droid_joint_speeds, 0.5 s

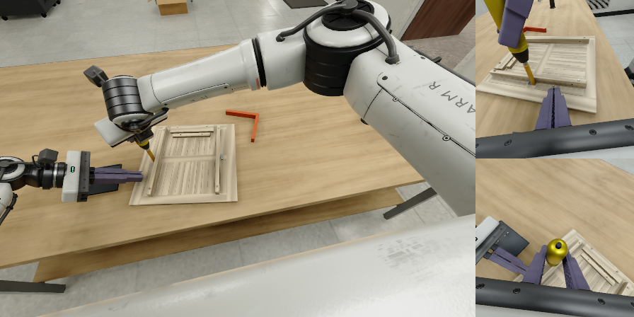R joints 93 -6 -106 77 -120 56 -112, 552 176 141, 54 31 -78, 50 -87 0, 32. L joints 22 43 -22 77 -79 75 -82, 490 217 28, 14 -81 -57, -99 -17 0, 2. Torso joints 342. Base. Head -12 55. Camera 140 -15 540, 56 -12 -82, -21 -98 0

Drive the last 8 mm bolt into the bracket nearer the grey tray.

[-0.01, 0.00, -0.01, 0.00, -0.01, -0.01, 0.00, 1.00, 0.00, 0.00, 0.00, 0.00, 0.00, 0.00, 0.00, 1.00, 0.000, 0.000, 0.000, 0.000, 0.00, 0.00]
